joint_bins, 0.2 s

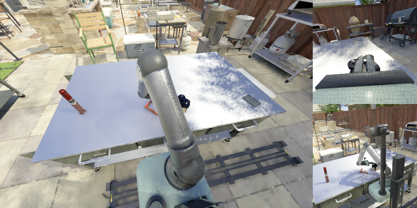R joints -16 41 -5 113 -58 93 -21, 434 -108 123, -29 -95 -15, -95 30 -4, 10. Torso joints 407. Base. Head -13 52. Camera 6 133 652, 60 -14 -78, -23 -97 0

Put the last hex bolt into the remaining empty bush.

127 130 128 128 129 128 129 1 128 128 128 128 128 128
